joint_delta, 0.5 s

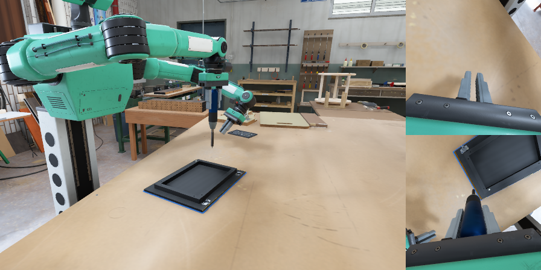R joints 99 -3 -91 79 -81 90 -73, 540 155 246, 0 0 -100, -42 -91 0, 34. L joints 71 69 -90 86 120 -93 73, 472 434 68, -46 -47 -75, -82 55 16, 10. Torso joints 593. Base. Camera 913 -687 391, -43 86 -28, 90 44 0

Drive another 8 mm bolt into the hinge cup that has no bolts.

R477494485339480500345466 L510566516485305580517500 T506 B500500500
